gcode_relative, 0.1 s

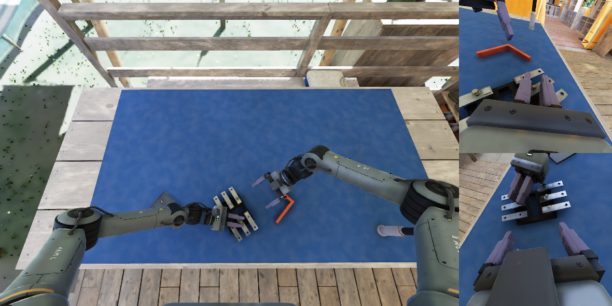R 343 -141 108, -38 64 -67, 86 50 -1, 94. L 235 -47 68, -14 -95 -28, -99 14 0, 21. Base. Head 0 68. Camera 217 0 904, 37 0 -93, 0 -100 0

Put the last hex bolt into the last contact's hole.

T2 G91 G1 X0.0 Y-0.1 Z1.8
